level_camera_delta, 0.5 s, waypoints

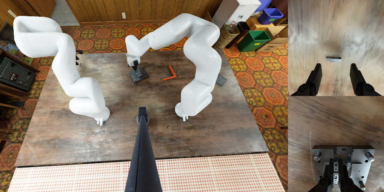R -82 707 552, 0 100 0, 90 0 43, 9. L -634 717 633, 0 100 0, 21 0 -98, 56. Camera 782, 0 93 36, 100 0 0

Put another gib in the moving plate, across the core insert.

R501510501500500500491 L500500500500500500500
